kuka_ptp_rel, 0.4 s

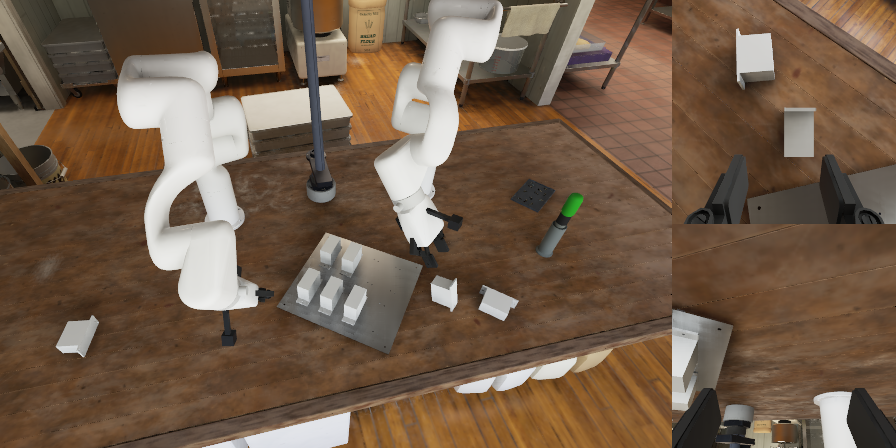R joints 14 18 -12 113 12 79 10, 451 -274 876, -49 13 -86, -24 -97 -1, 89. L joints 43 -9 -12 147 -57 45 115, 447 206 903, 45 39 -80, 65 -76 0, 55. Camera 989 -172 1624, -68 16 -71, 22 98 0

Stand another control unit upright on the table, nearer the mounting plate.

R: PTP_REL {A1 -8.57, A2 1.88, A3 -6.12, A4 -1.70, A5 3.85, A6 0.98, A7 1.19}
L: PTP_REL {A1 2.10, A2 7.35, A3 6.06, A4 -0.96, A5 -14.83, A6 10.29, A7 19.87}
